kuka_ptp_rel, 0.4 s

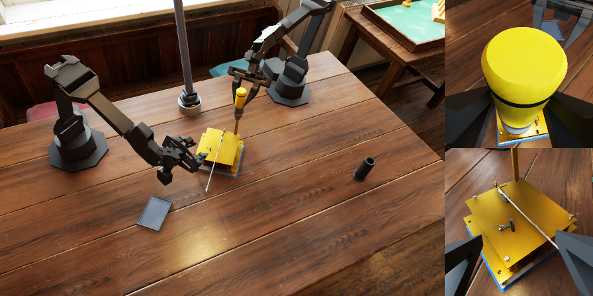R joints 34 15 106 65 62 -110, 325 -91 136, -28 78 -56, 94 34 0, 59. L joints 71 -12 114 -30 35 40, 259 83 242, 51 -56 -65, -75 -66 -1, 33. Camera 937 -359 1001, -54 31 -78, 42 91 7

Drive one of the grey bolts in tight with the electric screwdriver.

L: PTP_REL {A1 0.02, A2 0.58, A3 -0.04, A4 0.16, A5 -0.08, A6 0.01}
L: GRIP(23.4)
